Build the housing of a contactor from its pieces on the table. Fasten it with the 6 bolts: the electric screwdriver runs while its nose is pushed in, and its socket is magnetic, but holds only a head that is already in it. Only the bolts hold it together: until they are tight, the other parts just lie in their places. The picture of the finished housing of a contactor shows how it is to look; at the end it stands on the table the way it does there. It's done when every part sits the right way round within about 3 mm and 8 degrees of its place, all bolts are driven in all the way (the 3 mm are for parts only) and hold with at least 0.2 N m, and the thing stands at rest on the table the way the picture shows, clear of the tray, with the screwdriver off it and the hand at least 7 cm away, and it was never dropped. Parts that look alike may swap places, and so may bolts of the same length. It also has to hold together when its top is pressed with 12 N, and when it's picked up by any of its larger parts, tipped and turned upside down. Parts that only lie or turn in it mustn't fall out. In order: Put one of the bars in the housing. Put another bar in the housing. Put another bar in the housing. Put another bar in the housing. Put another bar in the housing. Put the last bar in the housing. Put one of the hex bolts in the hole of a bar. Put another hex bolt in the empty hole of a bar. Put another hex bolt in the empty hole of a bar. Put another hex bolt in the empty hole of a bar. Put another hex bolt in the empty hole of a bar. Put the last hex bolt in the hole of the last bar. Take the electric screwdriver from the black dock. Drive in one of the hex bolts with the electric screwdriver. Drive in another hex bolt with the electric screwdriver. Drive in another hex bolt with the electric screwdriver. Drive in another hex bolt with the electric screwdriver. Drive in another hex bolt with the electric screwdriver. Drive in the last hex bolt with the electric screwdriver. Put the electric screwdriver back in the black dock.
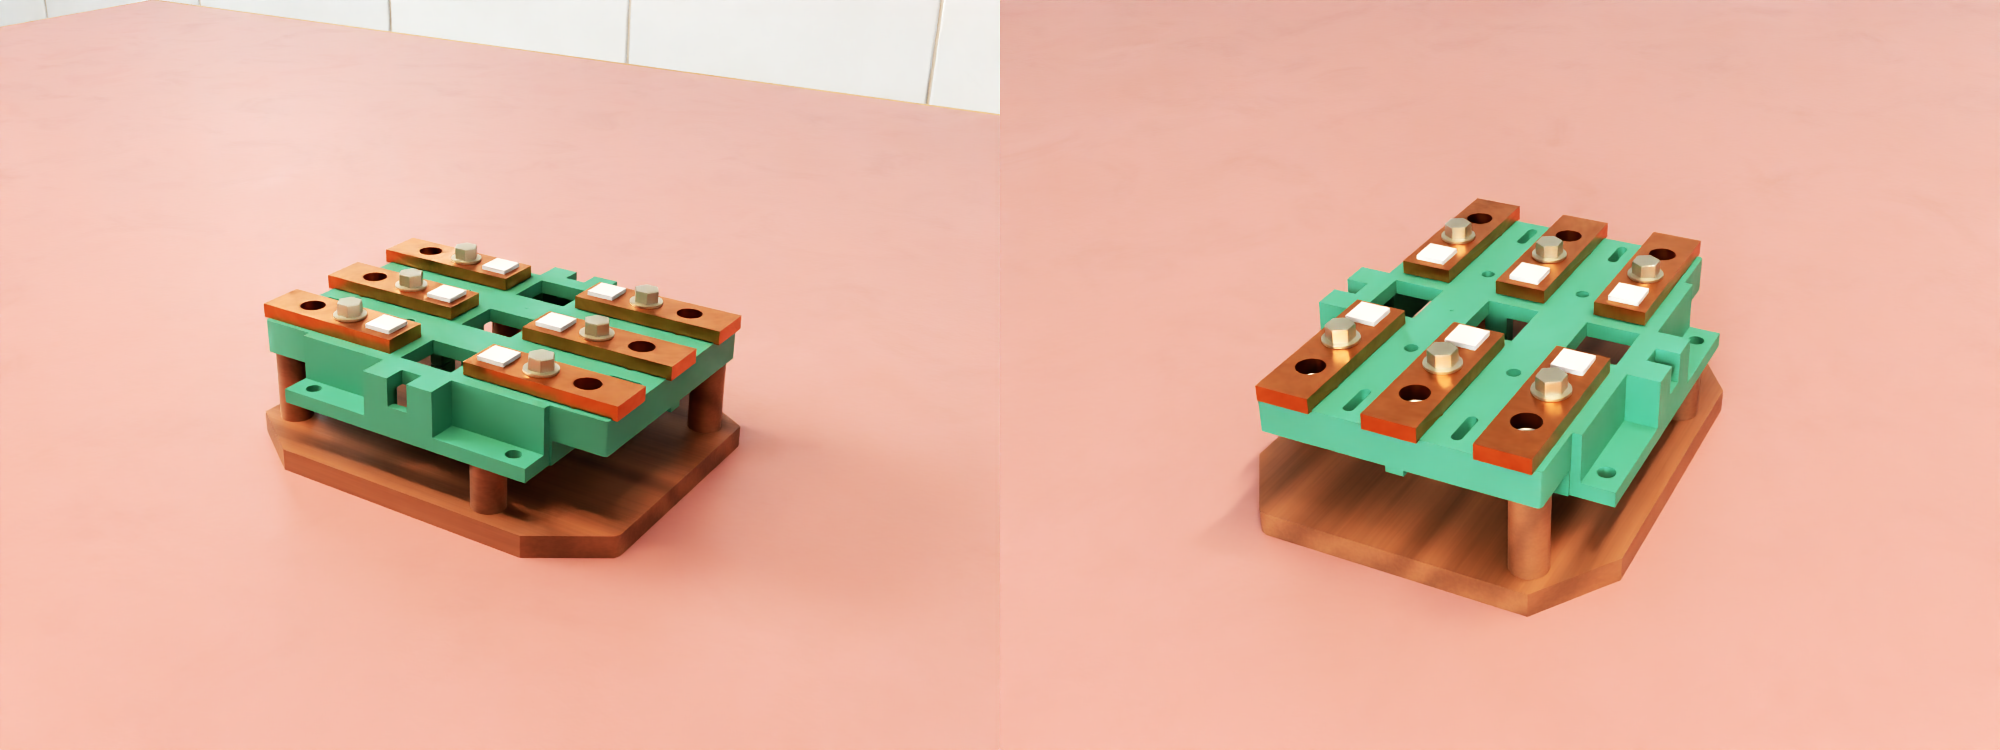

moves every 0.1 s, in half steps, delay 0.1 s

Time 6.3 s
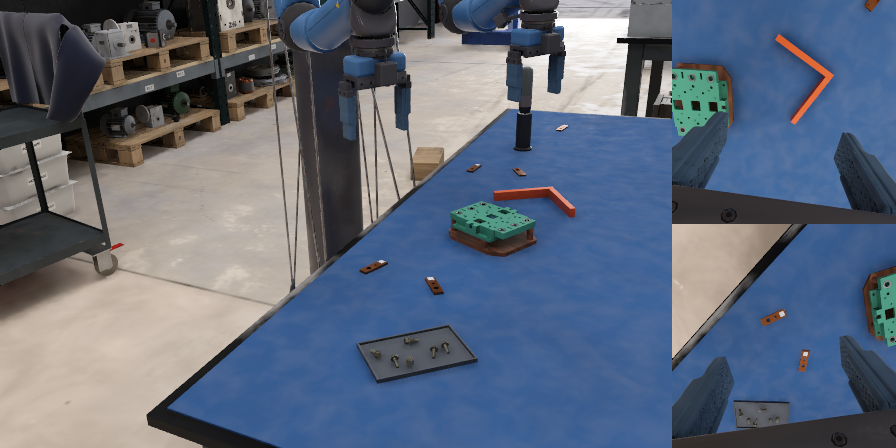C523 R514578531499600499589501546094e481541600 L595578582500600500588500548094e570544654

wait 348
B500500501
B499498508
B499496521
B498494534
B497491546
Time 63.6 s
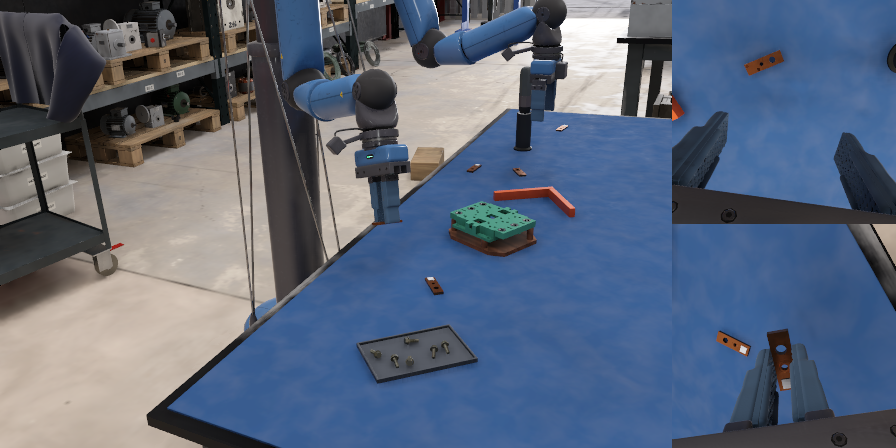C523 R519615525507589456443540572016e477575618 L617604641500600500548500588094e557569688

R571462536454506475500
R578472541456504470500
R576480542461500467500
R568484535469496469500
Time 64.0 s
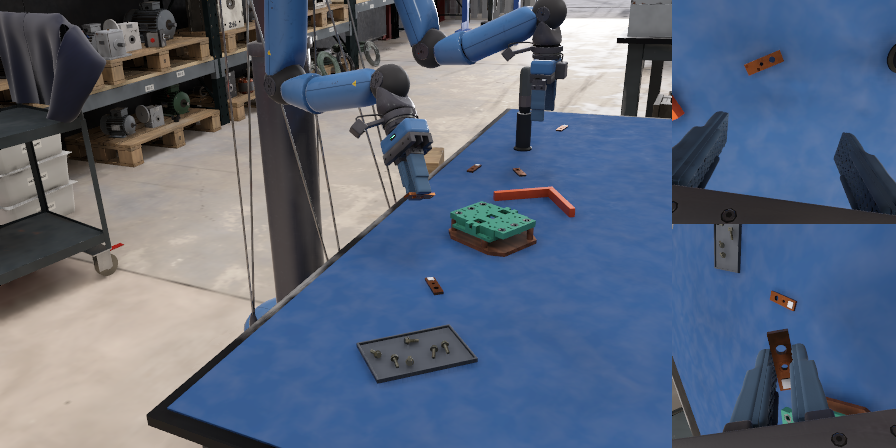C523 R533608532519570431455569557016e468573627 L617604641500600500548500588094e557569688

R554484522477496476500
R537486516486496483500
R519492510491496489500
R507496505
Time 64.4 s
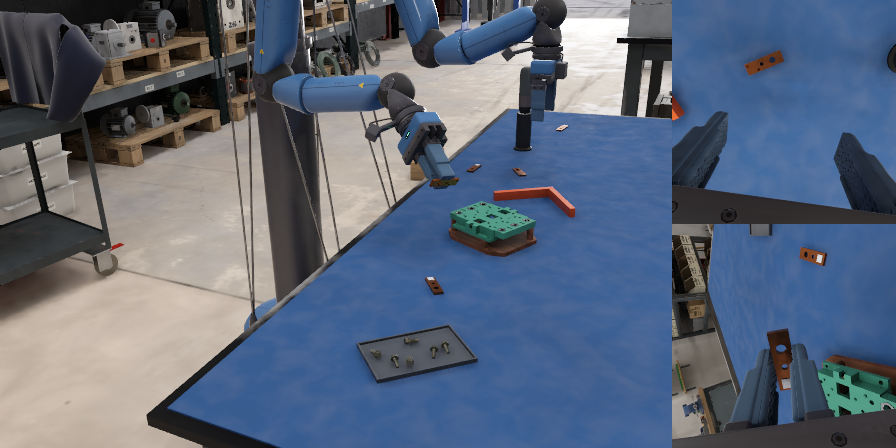C523 R543605537531554422466583544016e461572628 L617604641501600500548500588094e557569688

hold
hold
hold
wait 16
R507500501500496504500
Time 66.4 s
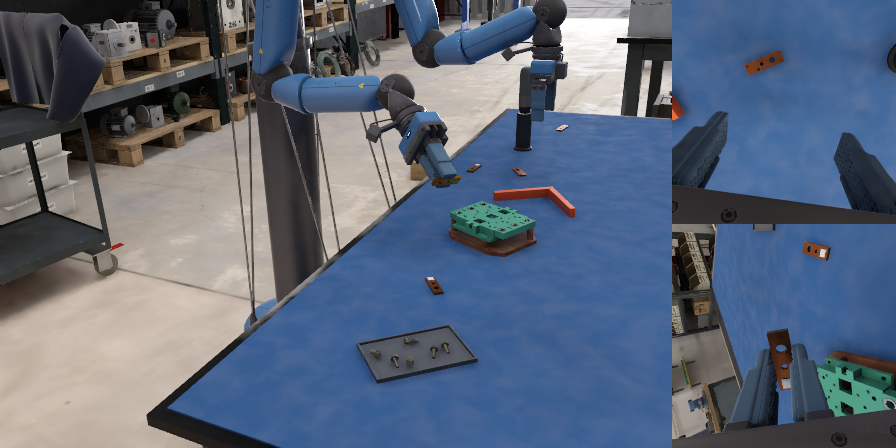C523 R544605537532553422466584543016e460572628 L617604641501600500548500588094e557569688

R516502500502492512500
R527504503504484523500
R539504503504474532500
R548508503506464540500
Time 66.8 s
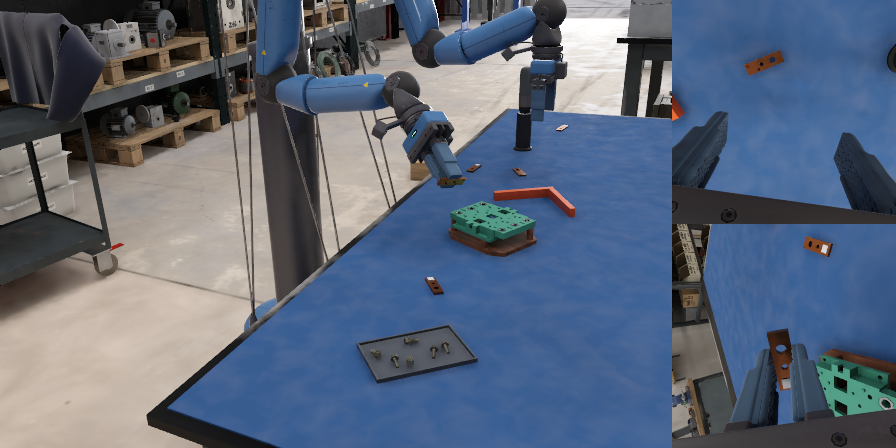C523 R547605537532558425455579542016e463573626 L617604641501600500548500588094e557569688

R553510505509458548500
R556508505511452549500
R558504504512448546500
R555506508513444543500
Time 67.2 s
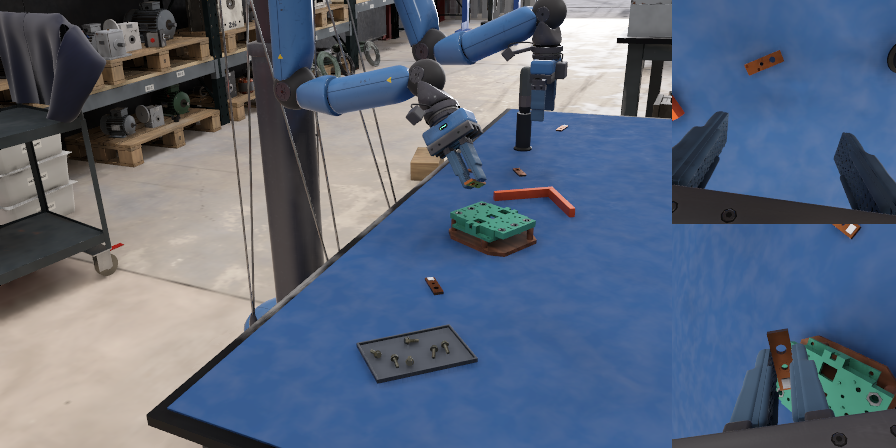C523 R560607538531575442417551523016e479575615 L617604641501600500548500588094e557569688

R552506510514440541500
R547512510517440539500
R544520509519442538500
R540530510523444537500
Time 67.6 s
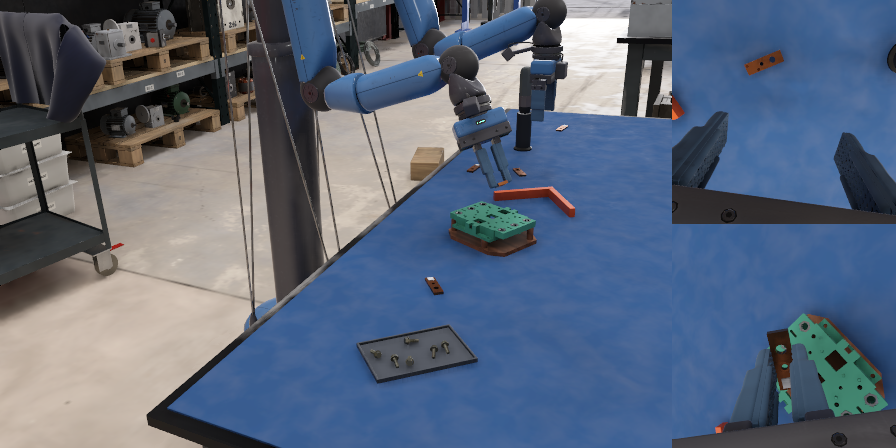C523 R571610540526590464403522486016e495573604 L617604641501600500548500588094e557569688

R535538510529448534500
R527544508529454532500
R519546505527462528500
R510538506521474520500
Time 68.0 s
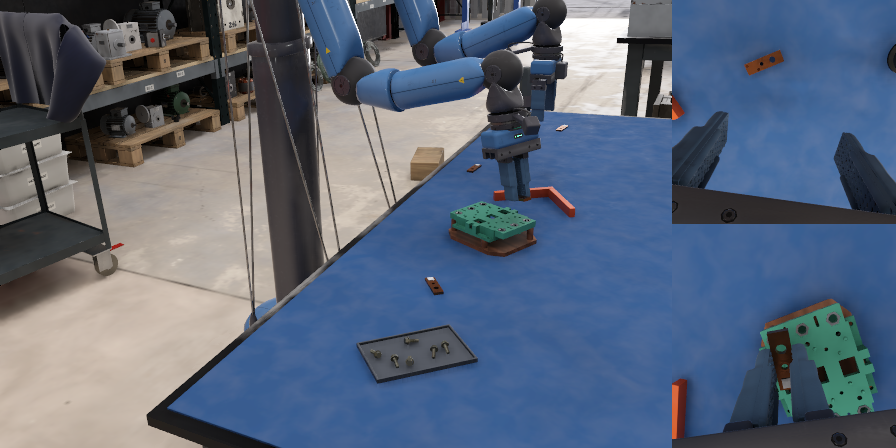C523 R578619541509599492412504453016e511565592 L617604641501600500548500588094e557569688

R506528506515482514500
R503518505508490507500
R502506503
R499502503500500500500
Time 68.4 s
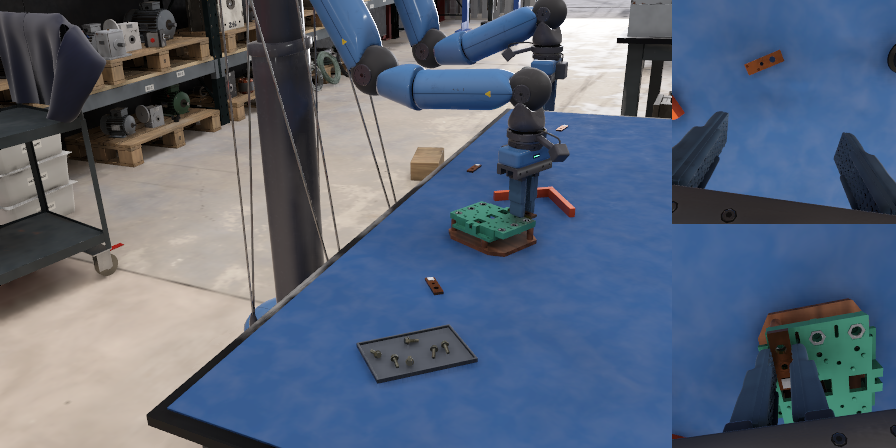C523 R580624542500600502418501443016e516562588 L617604641501600500548500588094e557569688

R499502503
hold
hold
hold
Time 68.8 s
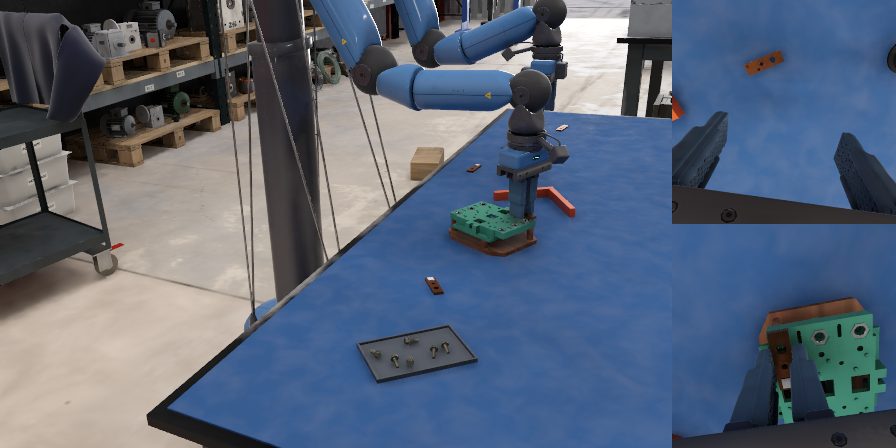C523 R580625542500600502418501443016e516562588 L617604641500600500548500588094e557569688

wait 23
R500502500
R501504502
R499506503
R499506503
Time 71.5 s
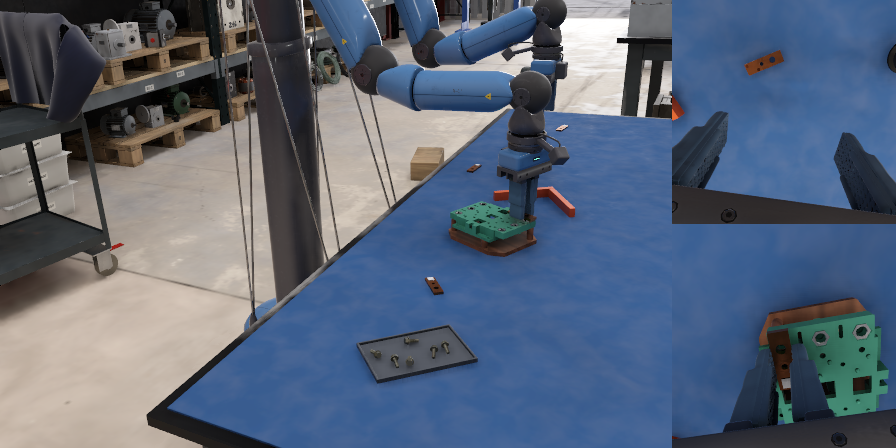C523 R580626542500600502418501443016e516562588 L617604641501600500548500588094e557569688

R499504503
hold
R498502501
R497502499
R499502498
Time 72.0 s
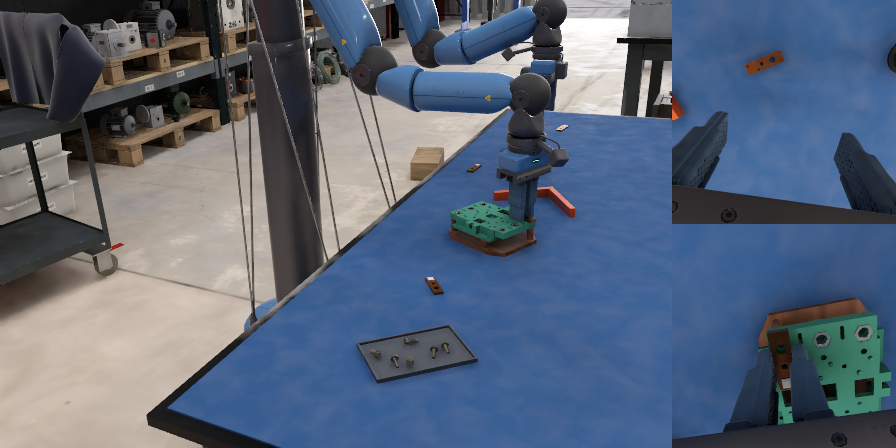C523 R580627543500600502418501443016e516562588 L617604641501600500548500588094e557569688

hold
hold
R498504501
hold
hold
